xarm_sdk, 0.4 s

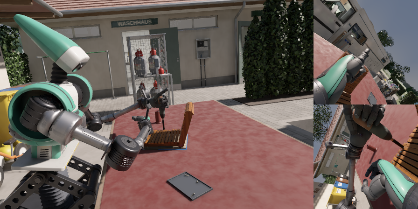R 372 283 137, -65 75 6, 71 64 -28, 1, tips 17 35 106, 18 59 108, 6 43 74, -10 40 66, -22 39 59. L 528 206 231, -1 -100 5, -99 1 -16, 0, tips 65 -96 79, 21 -41 75, 5 -41 76, -11 -35 72, -28 -42 75. Base. Camera 361 -936 481, 11 97 -22, 99 -14 -9
right.set_servo_cartesian([371.7, 283.4, 136.8, -77.3, -73.3, 28.8])
right.set_gripper_position(4)
right.move_thumb(17.4, 35.4, 105.9)
right.move_index(18.3, 58.7, 107.7)
right.move_middle(6.2, 43.2, 74.2)
right.move_ring(-9.8, 39.8, 65.8)
right.move_little(-21.6, 38.7, 59.3)
left.set_servo_cartesian([527.7, 205.8, 230.7, -73.9, -80.5, 163.4])
left.set_gripper_position(0)
left.move_thumb(65.5, -95.6, 79.5)
left.move_index(21.4, -41.2, 75.1)
left.move_middle(4.6, -41.3, 76.2)
left.move_ring(-11.0, -34.7, 72.3)
left.move_little(-28.5, -42.4, 74.8)
base.move(0.0, 0.0, 0.0)

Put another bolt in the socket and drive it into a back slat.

right.set_servo_cartesian([371.7, 283.1, 136.7, -77.3, -73.3, 28.8])
right.set_gripper_position(0)
right.move_thumb(17.5, 35.9, 106.0)
right.move_index(18.5, 57.6, 107.5)
right.move_middle(6.1, 43.4, 74.5)
right.move_ring(-9.8, 39.7, 65.8)
right.move_little(-21.5, 38.6, 59.3)
left.set_servo_cartesian([528.3, 206.2, 226.8, -69.6, -80.5, 159.1])
left.set_gripper_position(2)
left.move_thumb(64.9, -95.8, 79.3)
left.move_index(21.4, -40.8, 71.8)
left.move_middle(4.7, -41.4, 73.0)
left.move_ring(-11.2, -36.1, 68.8)
left.move_little(-28.6, -42.4, 73.6)
base.move(-0.1, 0.0, 0.0)
